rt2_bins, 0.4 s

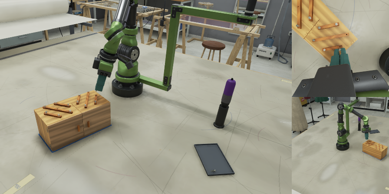R 291 64 922, 18 -22 -96, -78 -63 0, 6. Camera 879 607 1348, -75 -42 -51, -52 85 6

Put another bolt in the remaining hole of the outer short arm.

0 128 129 120 128 128 128 255
